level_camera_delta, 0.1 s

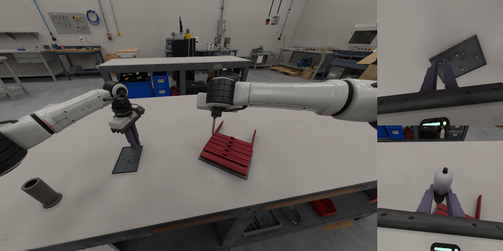R 117 252 488, 17 56 81, 98 0 -21, 30. L -246 410 427, 2 100 0, -22 1 -98, 15. Base. Camera 448, 0 57 82, 100 0 0

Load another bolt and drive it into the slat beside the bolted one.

R500506500500500500490 L499510500500500502500 B500500500
